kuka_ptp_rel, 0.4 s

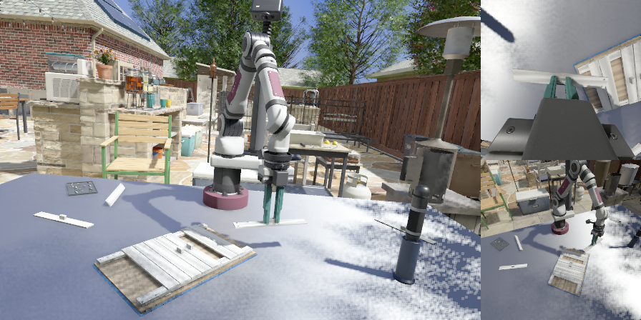R joints -22 29 112 -11 46 -8, 344 140 94, -1 1 -100, 30 -95 -1, 17. Camera 1064 57 396, -98 -1 -21, -3 100 7

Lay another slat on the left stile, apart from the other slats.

PTP_REL {A1 12.03, A2 4.94, A3 -9.35, A4 -1.46, A5 5.44, A6 -0.57}
GRIP(0.0)
